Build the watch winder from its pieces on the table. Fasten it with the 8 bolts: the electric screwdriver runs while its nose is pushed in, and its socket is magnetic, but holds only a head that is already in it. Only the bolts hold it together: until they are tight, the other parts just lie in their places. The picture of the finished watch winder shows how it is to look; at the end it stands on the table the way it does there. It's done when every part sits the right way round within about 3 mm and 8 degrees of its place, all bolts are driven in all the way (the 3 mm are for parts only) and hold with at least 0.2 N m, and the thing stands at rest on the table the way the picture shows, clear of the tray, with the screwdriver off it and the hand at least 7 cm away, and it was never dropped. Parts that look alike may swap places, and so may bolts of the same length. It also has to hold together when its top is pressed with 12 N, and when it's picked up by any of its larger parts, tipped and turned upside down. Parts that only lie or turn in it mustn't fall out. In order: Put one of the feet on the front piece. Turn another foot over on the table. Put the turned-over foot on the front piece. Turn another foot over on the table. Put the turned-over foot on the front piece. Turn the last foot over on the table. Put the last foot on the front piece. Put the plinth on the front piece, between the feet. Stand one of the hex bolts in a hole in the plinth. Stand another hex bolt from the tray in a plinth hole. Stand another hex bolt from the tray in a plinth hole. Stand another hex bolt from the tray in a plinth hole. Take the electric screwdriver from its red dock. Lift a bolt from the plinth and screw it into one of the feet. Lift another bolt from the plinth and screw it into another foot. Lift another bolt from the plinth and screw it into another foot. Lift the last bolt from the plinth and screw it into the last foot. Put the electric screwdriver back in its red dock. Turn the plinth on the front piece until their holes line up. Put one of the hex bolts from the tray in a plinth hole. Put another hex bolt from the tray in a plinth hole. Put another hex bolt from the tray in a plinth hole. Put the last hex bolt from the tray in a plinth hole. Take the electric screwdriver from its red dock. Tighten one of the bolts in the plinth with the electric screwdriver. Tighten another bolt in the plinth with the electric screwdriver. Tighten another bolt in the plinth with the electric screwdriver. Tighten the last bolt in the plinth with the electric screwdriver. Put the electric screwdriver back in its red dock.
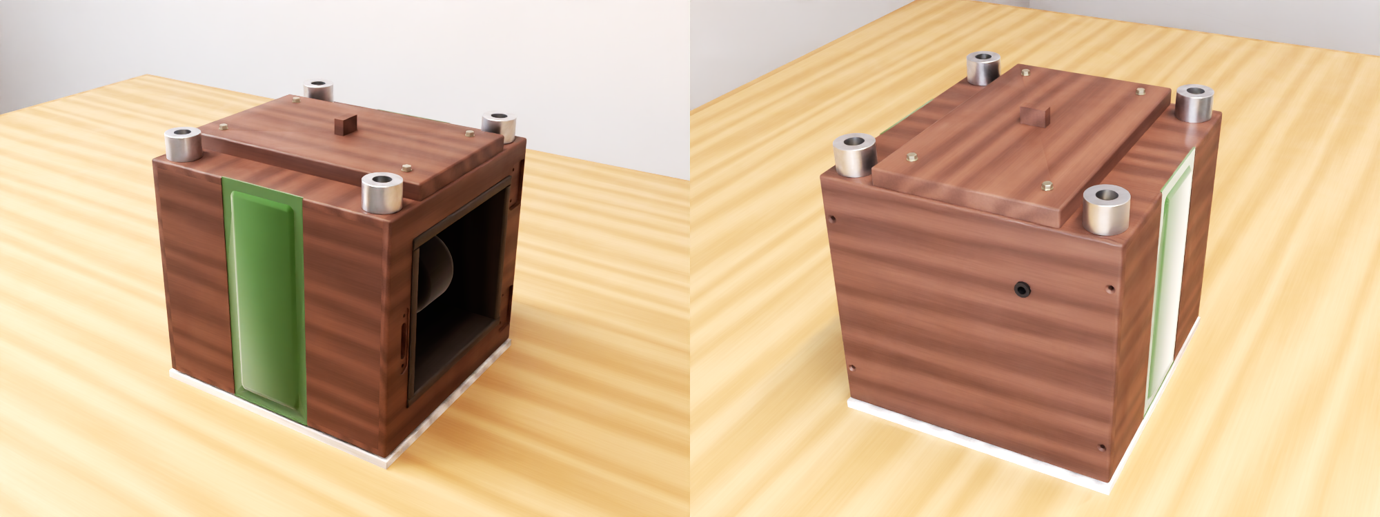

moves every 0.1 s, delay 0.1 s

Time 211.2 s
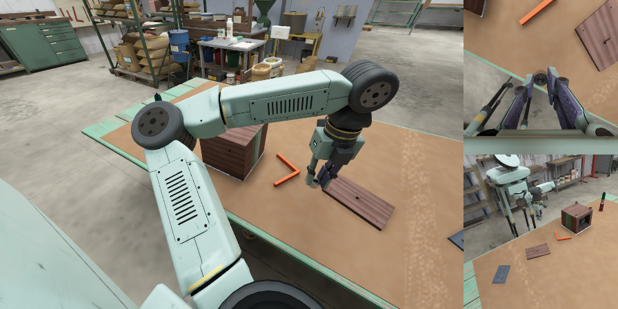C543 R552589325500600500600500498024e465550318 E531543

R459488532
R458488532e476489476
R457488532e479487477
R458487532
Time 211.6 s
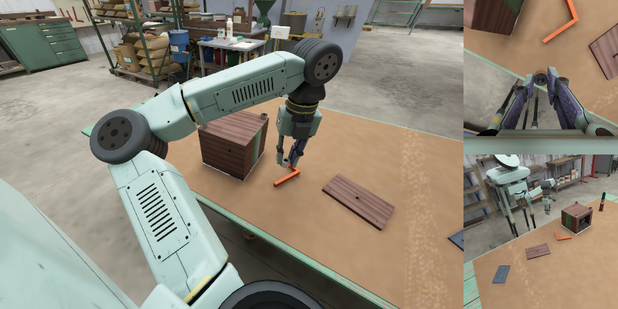C543 R534584339501600500600499498024e452548309 E531543

R458488532
R461491530e491492486
R463493529e493488486
R472497522
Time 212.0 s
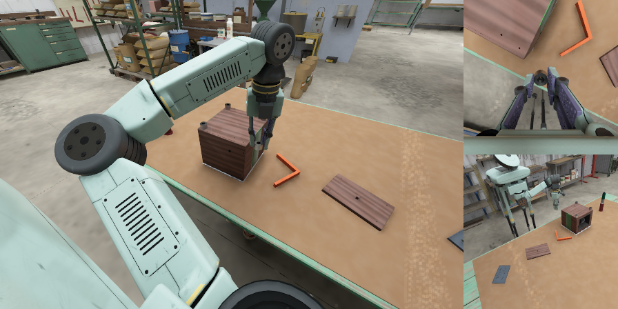C543 R516579352501600499600499497024e446546302 E531543

R483502514
R492505508500501501500
R498506503
hold
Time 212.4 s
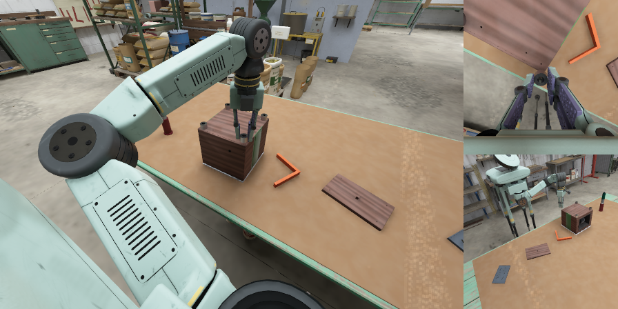C543 R508579360500600500600500497024e445546301 E531543

R500502500
hold
hold
hold
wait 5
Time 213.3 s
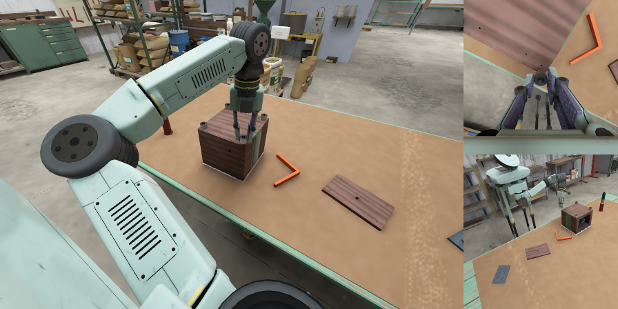C543 R508580360500600500600500497024e445546301 E531543

R500500501
R501500504
R501500506
R501501506
R500501505
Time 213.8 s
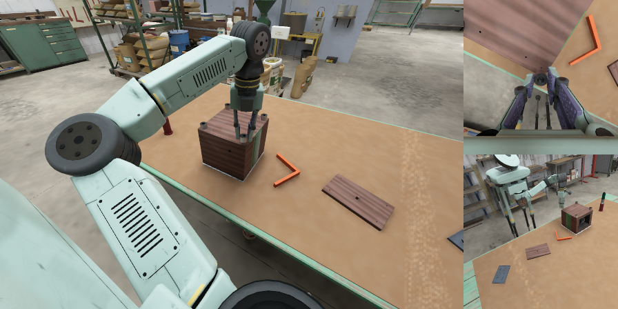C543 R508580361500600500600500497024e446546302 E531543

R500501505
R500502505
R500504504
R500504502
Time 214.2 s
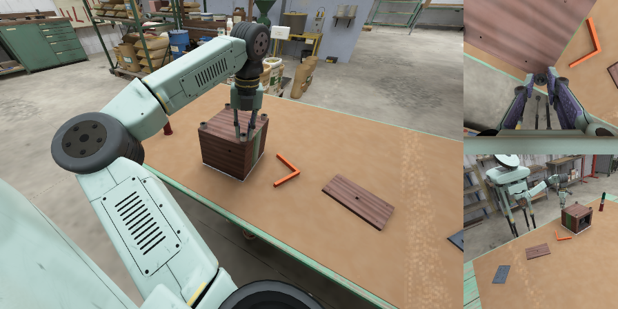C543 R508581364500600500600500497024e447547303 E531543

R501504500
R501505500
R500506501
R499506501
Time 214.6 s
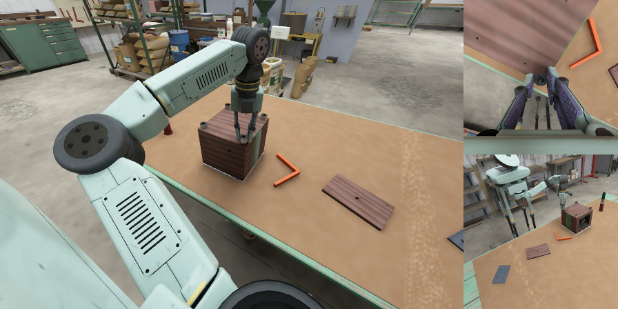C543 R508584364500600500600500497024e446548303 E531543

R499505500
R500505499
R500500500
hold
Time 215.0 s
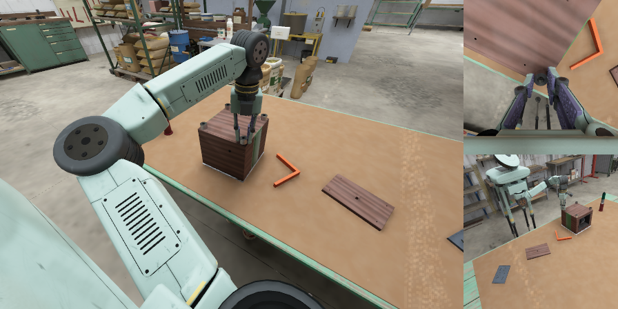C543 R508585364500600500600500497024e446548303 E531543

hold
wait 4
R500500499
R501501499
hold
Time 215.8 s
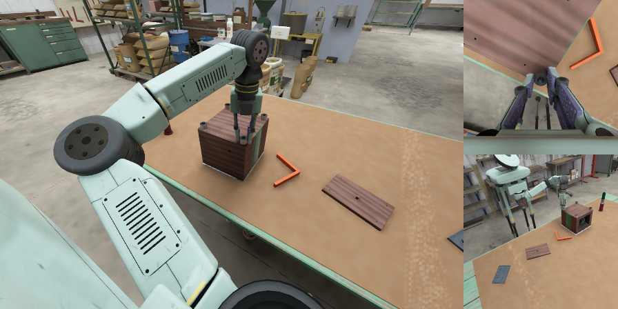C543 R508585364500600500600500497024e446548303 E531543

hold
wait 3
R500501500500500500515
R500501500500500500509
hold
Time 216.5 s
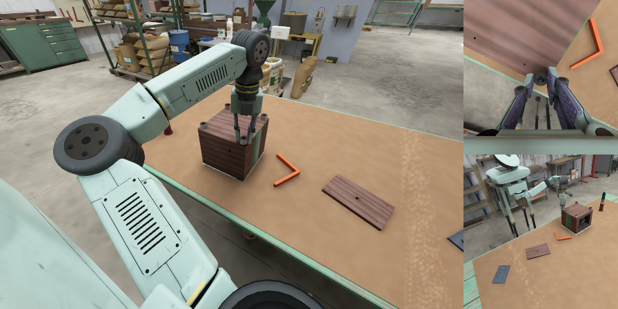C543 R508585364500600500600500497025e446548303 E531543

hold
hold
hold
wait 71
R500496500
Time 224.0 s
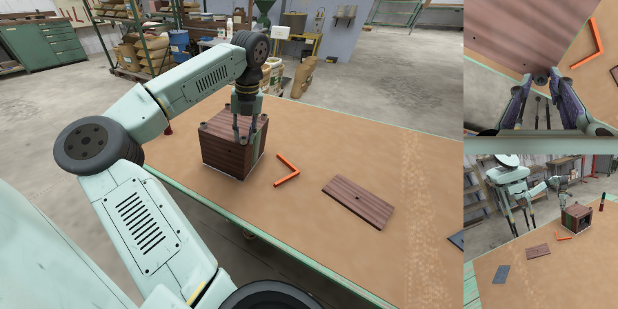C543 R508585364500600500600500497033e446548303 E531543

R500491501
R503487500
R506486499500501500500
R519492495500505500500
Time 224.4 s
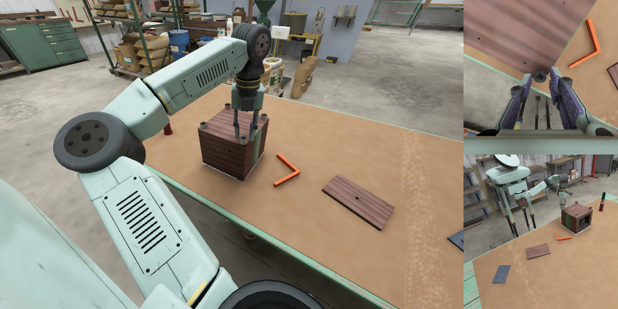C543 R509581364500600500600500497033e447547303 E531543

R534502491500509500495
R545510489500511500500
R549514488500511500500
R550515487500511499500
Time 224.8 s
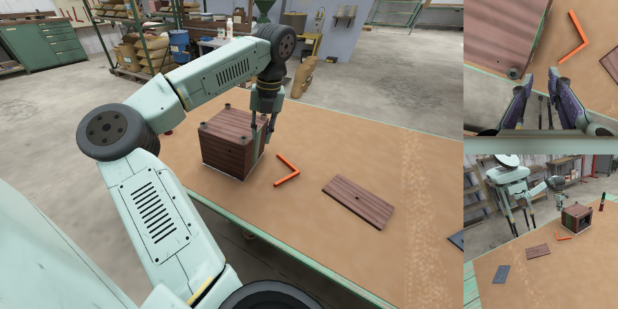C543 R524582360499600500599501484028e453546308 E531543

R550515488500512499500
R548516488500512500500
R548518487500512500500
R549520487500511499500
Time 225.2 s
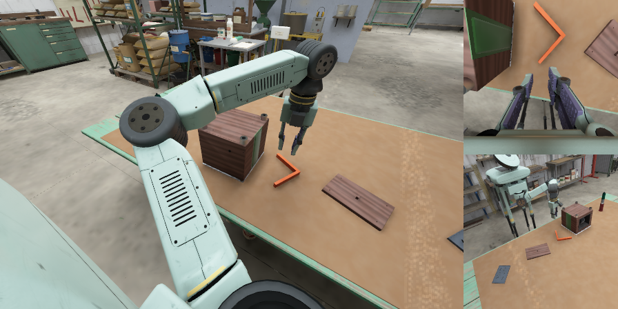C543 R545589354499600500594501467028e464547317 E531543

R550520489500511499500
R550519491500512499500
R551519490500512499500
R550520489500512499500
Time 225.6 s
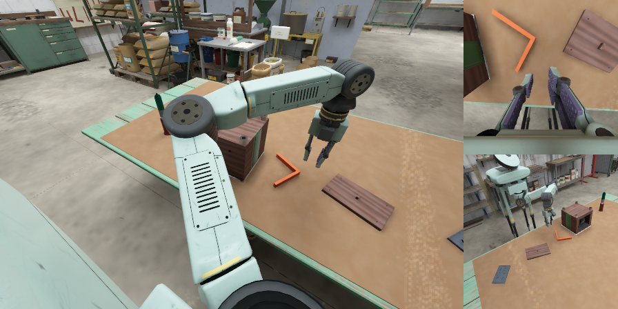C543 R566597350500600500587500451028e479549325 E531543

R549520488500511500500e541512513
R549520488501511500500
R549519489501511499500
R548519488500512499500
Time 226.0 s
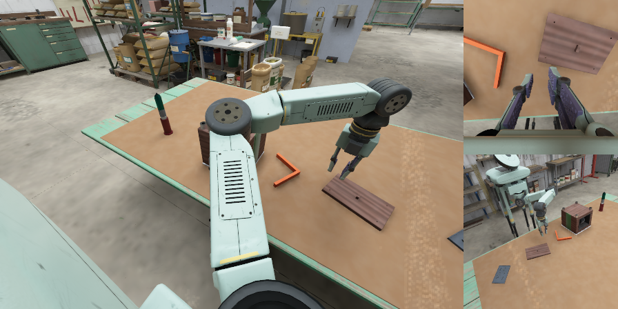C543 R588606345499600500578501437028e497554330 E531543

R547521488500512499500
R543523489501510499500
R536523491501508499500
R522520495500506499500
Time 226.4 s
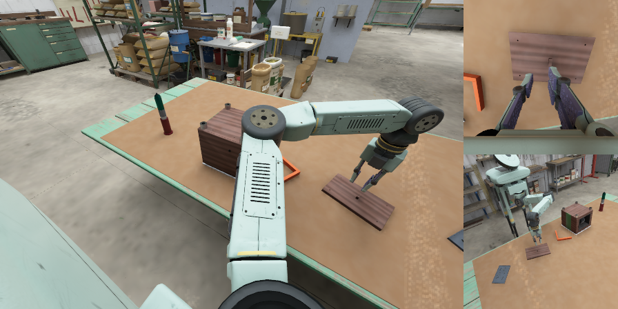C543 R607615340499600500567500425028e515558332 E531543

R511518498
R502513500
R500509500
R499505500
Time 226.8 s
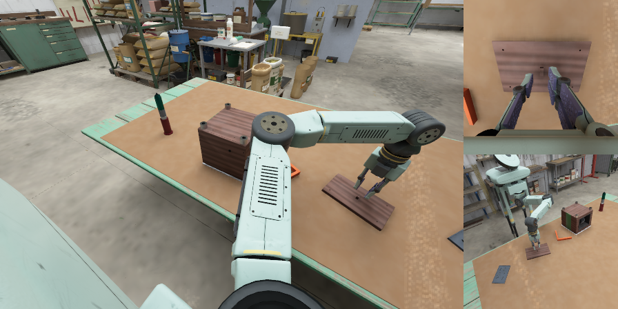C543 R611622339500600500564500423028e521563332 E531543

hold
hold
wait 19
R500500500500500500490
R501504500
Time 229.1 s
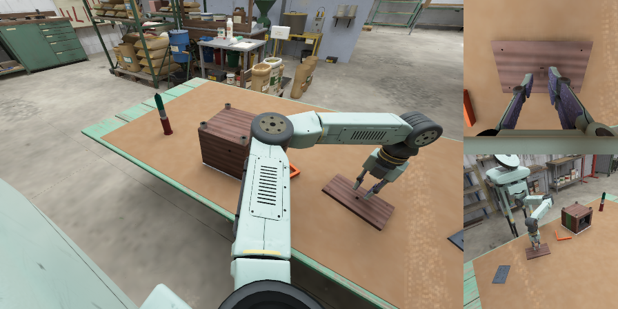C543 R611623339500600500564500423028e520563332 E531543

R501508500
R501512499
R501514499500501500500
R501512499
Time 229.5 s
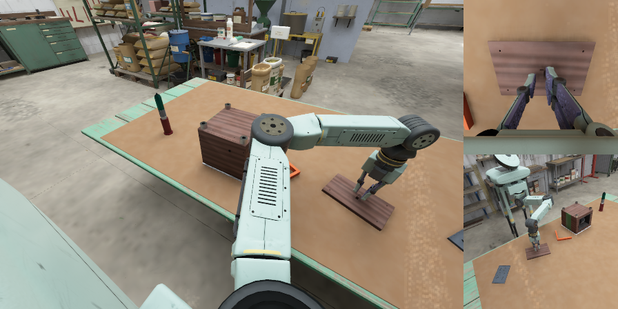C543 R611626338500600500564500423018e521565332 E531543

R501509500
R501506500
hold
R500501500
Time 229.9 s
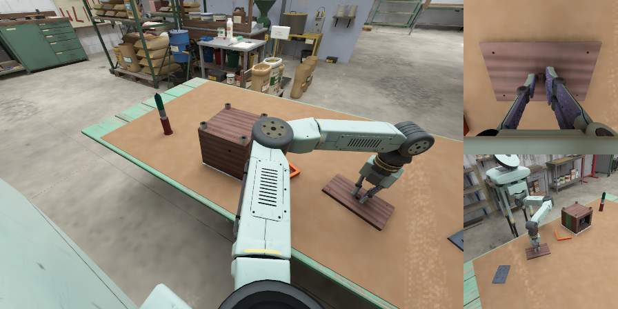C543 R612630338500600500563500422018e521567332 E531543

R500500500500500500482
hold
hold
hold
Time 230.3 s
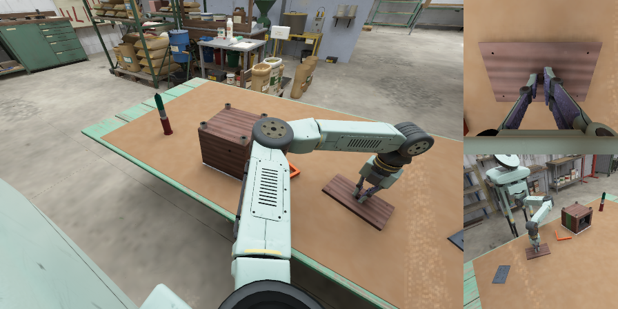C543 R612630338500600500563500422008e521567332 E531543

hold
hold
hold
hold
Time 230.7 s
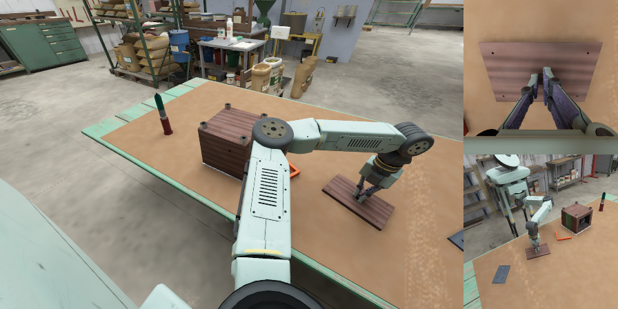C543 R612630338500600500563500422007e521567332 E531543

hold
hold
hold
hold
hold
hold
hold
hold
hold
hold
R500500500
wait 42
R500497500
R500493499
R500487499
R500481500
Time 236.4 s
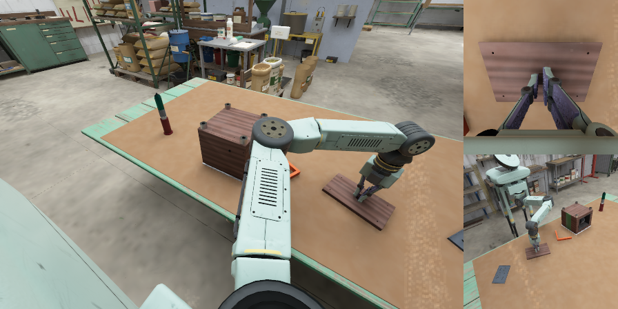C543 R612629338500600500563500422007e521566332 E531543

R500478500
R499477499501501499500
R492470500504505496500
R485461502506510492500
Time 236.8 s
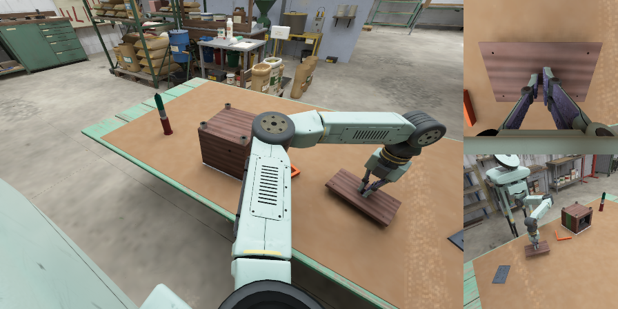C543 R612621338501600500563500422007e521562332 E531543

R477455502508514488500e452487500
R474454500508517485500
R472456500508518484500
R471456500507518483500
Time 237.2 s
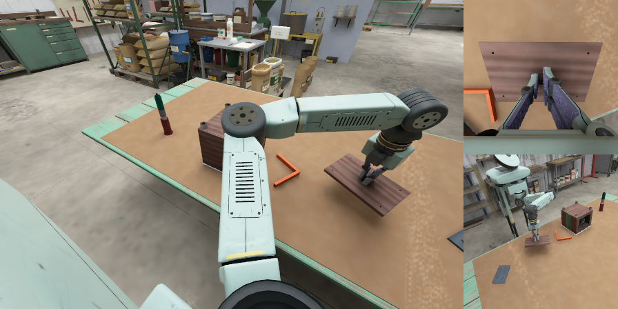C543 R603603338519598510546500411007e502556331 E531543

R471457500505518482500
R472459500504518482500
R472460500503518481500
R471461499502518481500
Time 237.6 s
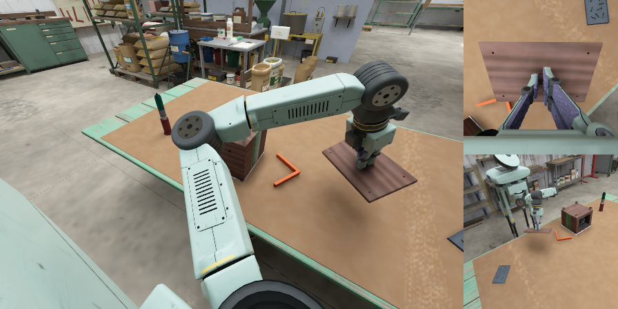C543 R591585338546588510521500402007e477561328 E531543

R471461499501519481500
R470461499499519480500
R469462499497519480500
R469464500497518481500
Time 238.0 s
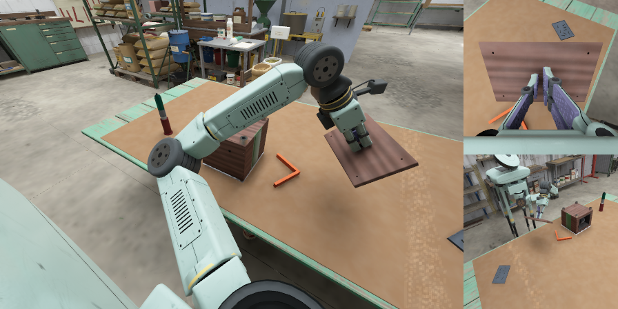C543 R578568337570571496494500400007e463577323 E531543

R469467500496518481500
R468470499494519482500
R466471499492519482500
R465473499491519482500
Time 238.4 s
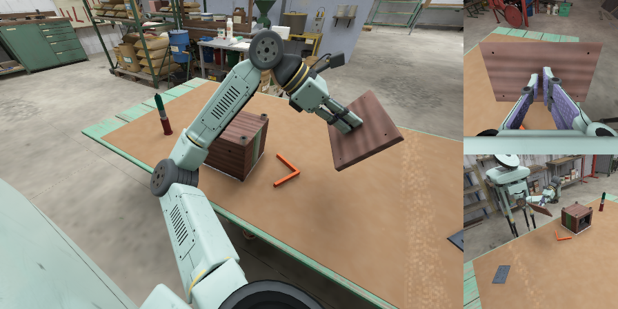C543 R564553337583549472468501405007e462590321 E531543

R462476498490519482500
R458481498489519483500
R458488499489518485500
R459494500489517487500
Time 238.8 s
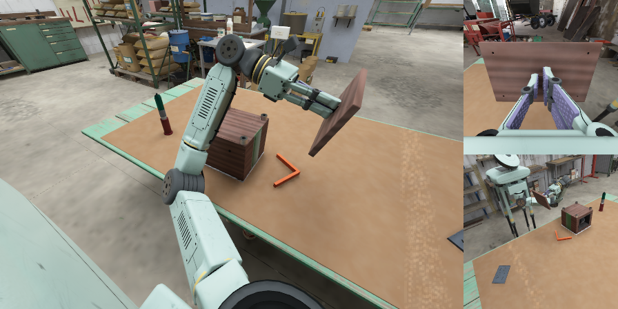C543 R547543336581523446444500417007e465599322 E531543

R468498500491513491500
R477499500493509494500
R486500499495506496500
R491500500497504497500
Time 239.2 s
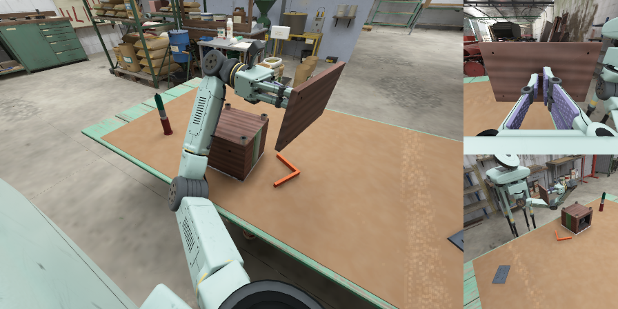C543 R532541336571504430430500429007e467605321 E531543

R496501500
R499500500
hold
hold
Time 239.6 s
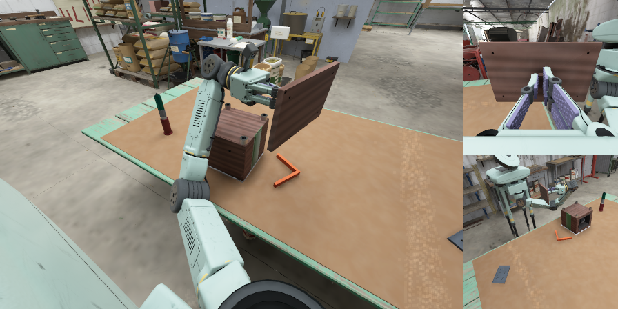C543 R530541336569500427427500431007e468606321 E531543

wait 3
E500493
E500480
E500471
E500476
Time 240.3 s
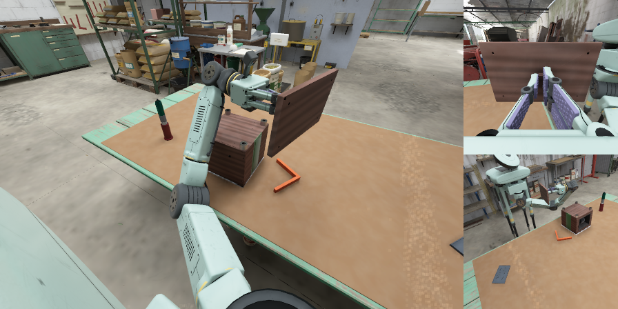C541 R530542335569500427427500431007e468607320 E531540

hold
hold
hold
hold
hold
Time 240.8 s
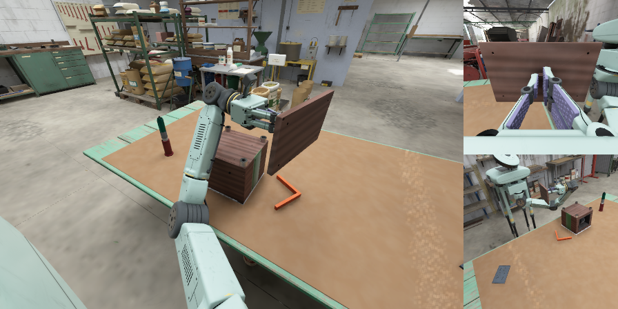C537 R530544335569500427427500431007e468608320 E531537

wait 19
R500500500500500501500
R500500500501499502500
R500500500503498503500
R499500501505498505500
R499501502508497508500
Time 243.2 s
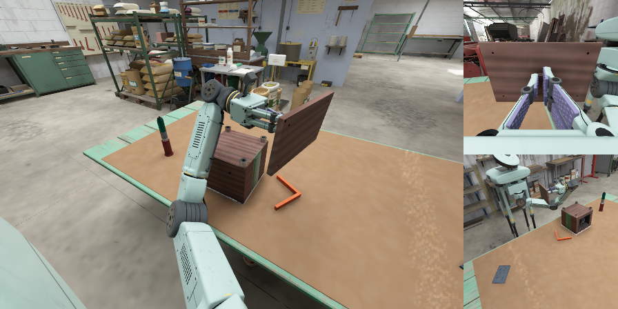C537 R530544335570505429428500430007e467607320 E531537

R499501502511495511500
R498501503512494512500
R497501504512493513500e479465495
R497503506512491514500e469459487
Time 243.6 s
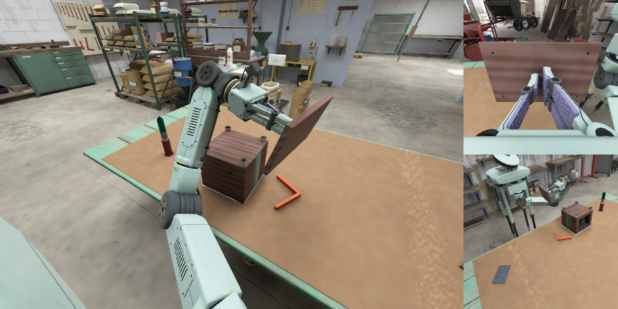C537 R529544336572527436434500425007e464598321 E531537

R496503507511488515500e466457481
R495504510510485515500e468459478
R494506513510482516500
R493508515509480517500
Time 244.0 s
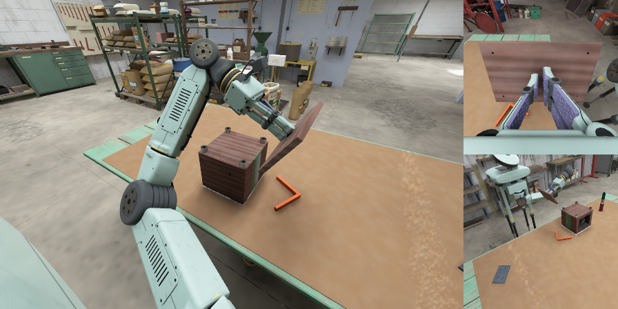C537 R528548340573553456449499414007e451582314 E531537

R492508516507477517500
R491508518505474517500e482472477
R489509520504470517500
R488510523502467518500
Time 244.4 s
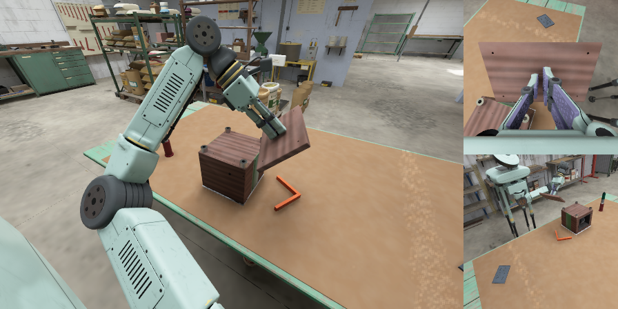C537 R524551347566574488483499401007e443569305 E531537

R486510525500465517500
R486512526497463516500
R486513526495462514500
R487512525494462513500e509471494
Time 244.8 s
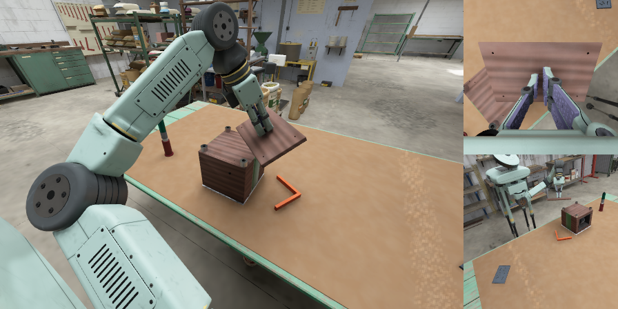C537 R519556358544589516535499406007e439555296 E531537

R487511523493462511500
R488511521492461509500e517483509
R488509519492462507500e518497519
R489509519492461505500e519498520
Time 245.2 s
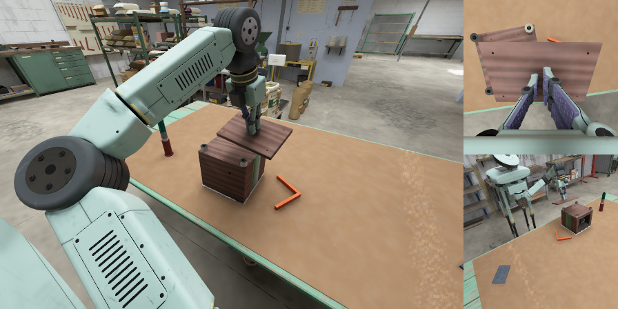C537 R513561368518596523580499440007e444543296 E531537

R491508517492462504500
R492507515492462503500e519493514
R493507514493462501500
R492508515494462500500
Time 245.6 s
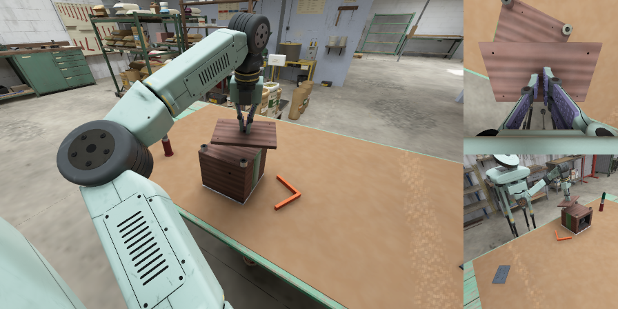C537 R509564375501599516600500493007e452541303 E531537

R492506514495462499500
R493505513496462498500
R494506512497462498500
R494505511497463499500
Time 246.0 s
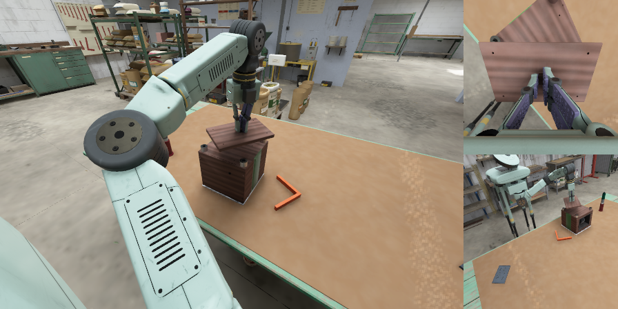C537 R505567381497600507588500548007e459539307 E531537

R494505511498462499500
R495505510499462498500
R495505510499462498500
R495506510499462498500
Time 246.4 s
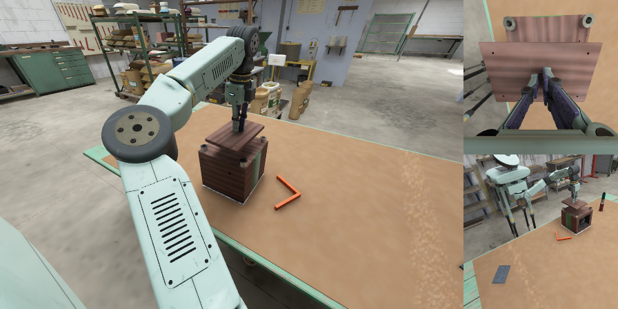C537 R503570385497600502548500588007e463538309 E531537

R495508510500462498500
R495510510501465498500
R496511509500469498500
R498513506500477499500
